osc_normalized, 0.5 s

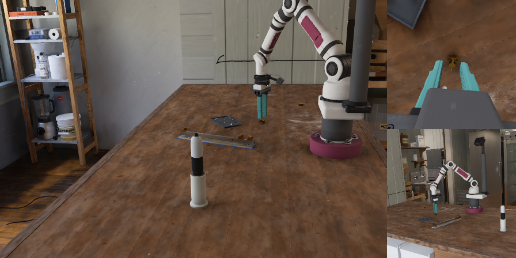R 262 -302 37, -2 1 -100, -47 -88 0, 28. Camera 206 1356 516, 20 -93 -31, -98 -20 -4

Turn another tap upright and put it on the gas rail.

[0.009, -0.017, -0.034, -0.004, -0.017, -0.035, 0.29]
